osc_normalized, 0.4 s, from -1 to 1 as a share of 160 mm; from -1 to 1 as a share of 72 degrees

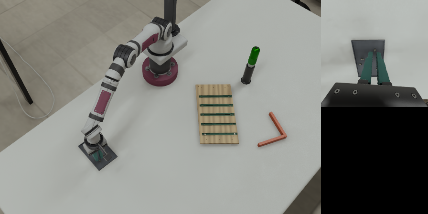R 153 -504 35, -7 1 -100, -16 -99 1, 10. Camera 769 -769 1345, -39 39 -83, 71 71 0

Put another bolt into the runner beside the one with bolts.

[0.044, -0.008, -0.038, 0.000, 0.000, 0.007, 0.75]
